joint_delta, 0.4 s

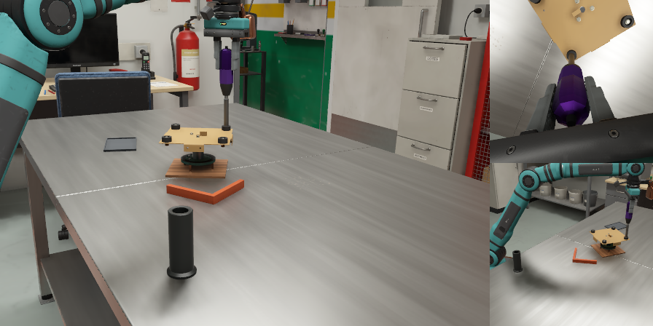R joints -25 25 59 0 95 -15, 818 358 271, 0 0 -100, -64 77 0, 34. Base. Camera 198 -794 398, 49 82 -29, 86 -51 2

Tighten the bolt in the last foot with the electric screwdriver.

R500501505498498501489 B500500500
